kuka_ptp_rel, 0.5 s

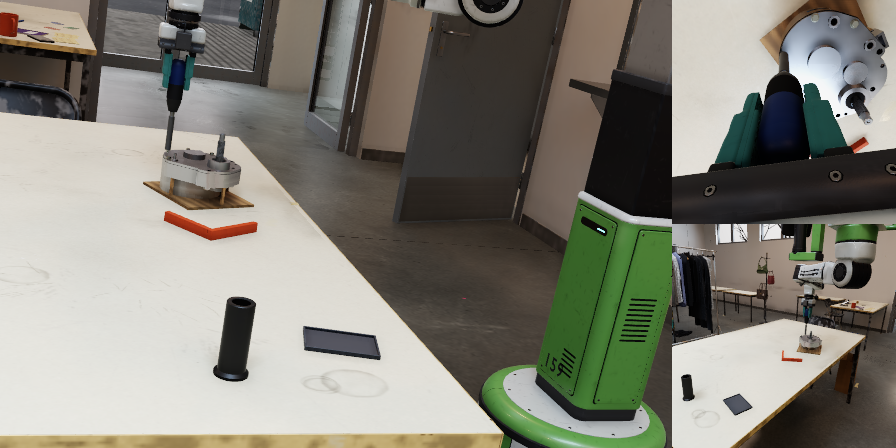R joints 25 90 104 62 84 78 7, 770 -507 237, 0 1 -100, -100 6 0, 34. Torso joints 499. Base. Camera 1125 1524 553, -34 -90 -27, -94 31 17

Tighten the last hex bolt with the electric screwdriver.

PTP_REL {A1 -0.12, A2 -0.03, A3 0.04, A4 0.10, A5 0.03, A6 -0.06, A7 0.01}
GRIP(0.0)
